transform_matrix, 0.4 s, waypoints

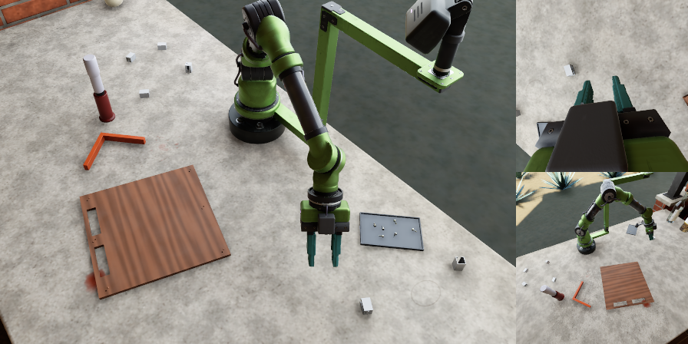R 220 508 108, 28 38 -88, 77 -63 -3, 38. Camera 659 857 970, -41 -54 -74, -79 61 0
matrix: 0.569 0.773 0.280 0.220 0.673 -0.634 0.382 0.508 0.473 -0.029 -0.881 0.108; gripper: 0.038

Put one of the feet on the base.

matrix: 0.437 0.847 0.302 0.167 0.696 -0.531 0.483 0.602 0.570 -0.001 -0.822 0.049
